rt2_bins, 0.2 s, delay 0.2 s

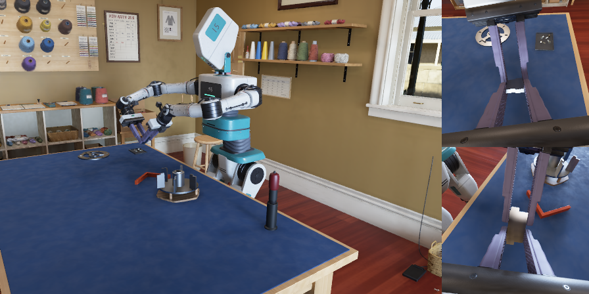R 455 -182 146, -18 68 -71, 97 26 0, 32. L 447 -151 162, 19 -71 -68, -97 -26 0, 33. Base. Camera 1181 1606 622, -55 -79 -26, -83 56 3

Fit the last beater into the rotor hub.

0 128 128 128 128 128 128 131 128 128 128 128 128 128 210 128 128 128
